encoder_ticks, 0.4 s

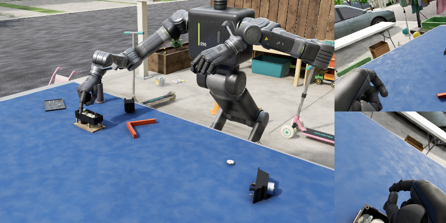R joints 52 30 -37 78 37 -66 28, 645 -219 853, 6 14 -99, 100 1 6, 0, tips 33 77 95, 28 110 122, 5 40 64, -10 38 60, -22 38 55. L joints 69 72 -51 115 87 -54 31, 481 238 1053, 9 -42 -90, -94 26 -21, 26, tips 16 -18 106, 16 -75 108, 7 -43 74, -10 -40 66, -21 -39 59. Torso joints 271. Base. Camera 1510 984 1423, -69 -61 -38, -66 75 0
2638,2384,1628,2932,2472,1297,2363,0,33,77,95,28,110,122,5,40,64,-10,38,60,-22,38,55,2831,2871,1467,3357,3041,1438,2398,26,16,-18,106,16,-75,108,7,-43,74,-10,-40,66,-21,-39,59,271,0,0,2048

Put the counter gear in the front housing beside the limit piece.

2613,2423,1620,3022,2445,1231,2397,0,33,78,94,28,110,122,6,40,64,-10,38,59,-22,37,55,2831,2872,1468,3358,3041,1438,2398,26,16,-18,107,16,-75,108,7,-43,74,-10,-40,66,-22,-39,59,271,0,0,2048
